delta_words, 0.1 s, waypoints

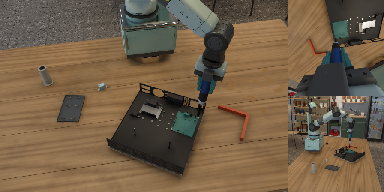R 206 669 599, -1 100 1, -92 -1 40, 33. Camera 892, -2 76 64, 100 2 0

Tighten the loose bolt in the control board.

R right 9 down 8 away 3 tipaway 0 close 32
